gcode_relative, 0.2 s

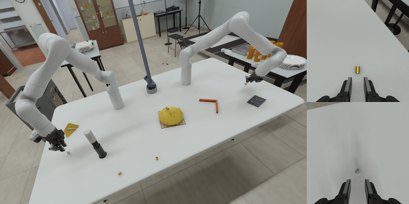R 377 -709 97, 0 0 -100, -98 20 0, 26. L 395 713 65, -51 22 -83, 39 92 1, 22. Camera 1062 -295 749, -75 20 -63, 36 92 -14

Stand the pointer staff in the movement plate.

T1 G91 G1 X0.4 Y-0.7 Z-4.9 A0.0 B0.0 C-4.3 S26.5
